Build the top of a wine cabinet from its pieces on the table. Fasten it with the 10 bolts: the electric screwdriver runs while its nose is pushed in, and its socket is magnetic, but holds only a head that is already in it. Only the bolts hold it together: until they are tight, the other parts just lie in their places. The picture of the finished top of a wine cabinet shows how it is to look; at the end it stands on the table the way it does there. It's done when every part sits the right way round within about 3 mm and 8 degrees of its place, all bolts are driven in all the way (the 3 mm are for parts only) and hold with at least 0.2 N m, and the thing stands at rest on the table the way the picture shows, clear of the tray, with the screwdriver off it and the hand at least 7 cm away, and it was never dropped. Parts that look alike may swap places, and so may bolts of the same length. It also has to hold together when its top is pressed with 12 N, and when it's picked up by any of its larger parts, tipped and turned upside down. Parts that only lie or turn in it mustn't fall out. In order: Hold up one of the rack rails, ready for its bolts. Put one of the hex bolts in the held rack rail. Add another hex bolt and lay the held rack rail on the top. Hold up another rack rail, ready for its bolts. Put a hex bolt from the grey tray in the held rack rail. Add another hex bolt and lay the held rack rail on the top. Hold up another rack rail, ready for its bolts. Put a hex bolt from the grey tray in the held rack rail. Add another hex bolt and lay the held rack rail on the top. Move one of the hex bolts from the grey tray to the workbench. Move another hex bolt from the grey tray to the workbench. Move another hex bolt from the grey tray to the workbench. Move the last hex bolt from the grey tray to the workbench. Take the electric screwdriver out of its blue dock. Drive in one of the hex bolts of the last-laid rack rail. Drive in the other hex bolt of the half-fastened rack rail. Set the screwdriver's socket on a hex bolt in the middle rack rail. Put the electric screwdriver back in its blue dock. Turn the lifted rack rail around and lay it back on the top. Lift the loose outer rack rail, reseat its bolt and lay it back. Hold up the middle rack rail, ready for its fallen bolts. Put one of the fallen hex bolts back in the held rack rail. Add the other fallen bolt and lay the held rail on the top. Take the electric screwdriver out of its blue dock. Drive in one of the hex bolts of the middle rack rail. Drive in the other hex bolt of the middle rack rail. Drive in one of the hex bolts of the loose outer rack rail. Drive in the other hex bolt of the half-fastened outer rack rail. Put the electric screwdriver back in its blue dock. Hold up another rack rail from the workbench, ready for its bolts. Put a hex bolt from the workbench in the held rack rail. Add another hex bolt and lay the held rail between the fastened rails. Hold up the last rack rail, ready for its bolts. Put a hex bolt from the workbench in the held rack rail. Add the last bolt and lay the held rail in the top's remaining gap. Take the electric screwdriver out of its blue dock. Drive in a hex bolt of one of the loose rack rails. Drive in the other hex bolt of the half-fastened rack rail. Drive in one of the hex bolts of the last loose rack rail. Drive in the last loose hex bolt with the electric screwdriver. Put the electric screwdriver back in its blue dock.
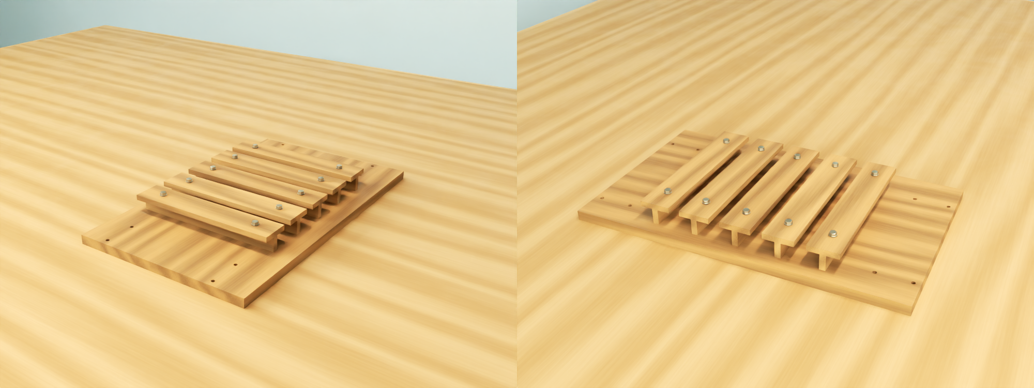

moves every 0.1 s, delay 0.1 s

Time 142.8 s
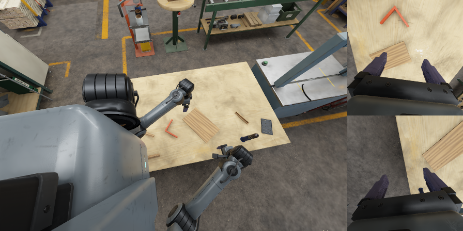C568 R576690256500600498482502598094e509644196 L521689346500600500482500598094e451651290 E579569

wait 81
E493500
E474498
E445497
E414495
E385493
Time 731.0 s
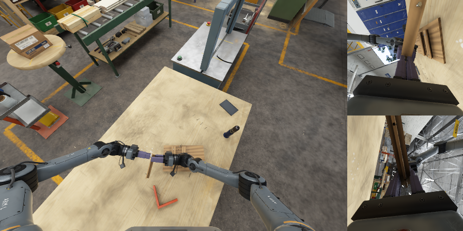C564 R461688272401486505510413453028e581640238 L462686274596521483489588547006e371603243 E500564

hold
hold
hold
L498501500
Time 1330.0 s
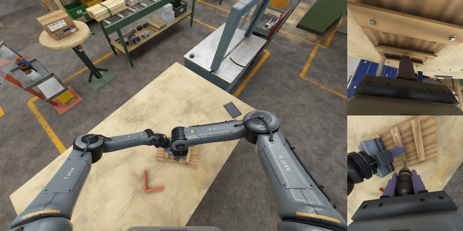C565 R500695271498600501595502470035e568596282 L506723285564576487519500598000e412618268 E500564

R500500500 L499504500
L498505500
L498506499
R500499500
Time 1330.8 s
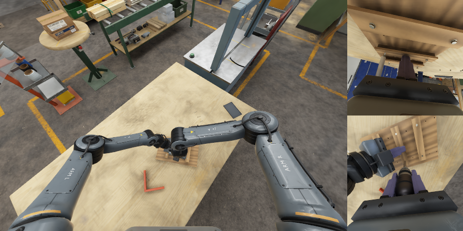C565 R500696271498600501595502470035e568596282 L506724285564575487519500598000e412619268 E500564

hold
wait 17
R501499500
R502499500
hold
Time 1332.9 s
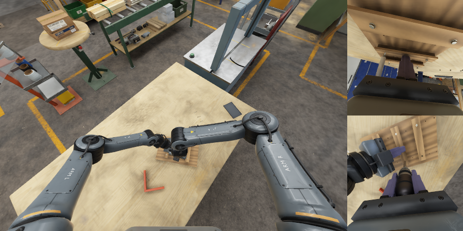C565 R500696271498600501595502470035e568596282 L506723285565575487519500598000e412619268 E500564

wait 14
R500500500
R500501500
R500502500
hold
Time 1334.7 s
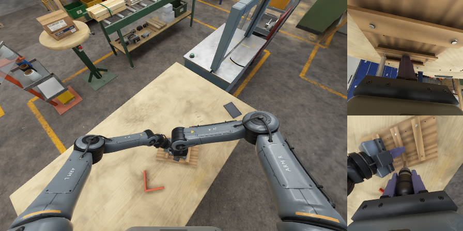C565 R500696272498600501595502470035e568596282 L506723285564575487519500598000e412619268 E500564

R500501500
R500502500
hold
hold
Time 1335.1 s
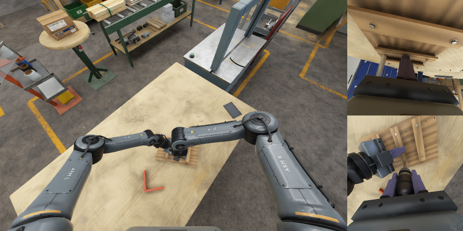C565 R500696272498600501595502470035e568596281 L506724285564575487519500598000e412619268 E500564

R501502499
R501503499
hold
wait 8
R500503500
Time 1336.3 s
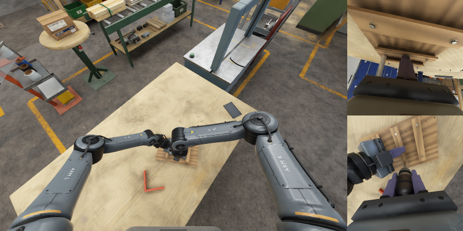C565 R500697272498600501595502470035e568597281 L506723285564575487519500598000e412619268 E500564

hold
hold
hold
hold
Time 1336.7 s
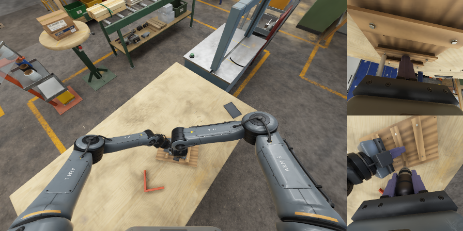C565 R500697272498600501595502470035e568597281 L506723285564575487519500598000e412619268 E500564

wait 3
R500504499
R499504499
R499504499
hold
R500504499
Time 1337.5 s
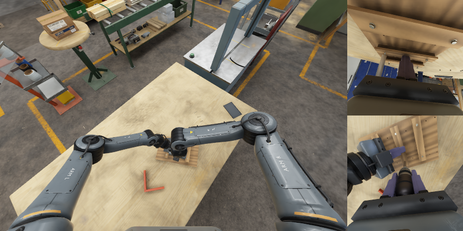C565 R500698272498600501595502470035e567597281 L506724285564575487519500598000e412619268 E500564

R500504499
R499504499
R500504499
R500504499
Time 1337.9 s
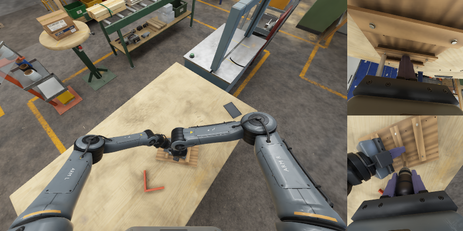C565 R500698272498600501595502470035e567597281 L506724285564575487519500598000e412619268 E500564

R500504499
hold
hold
hold
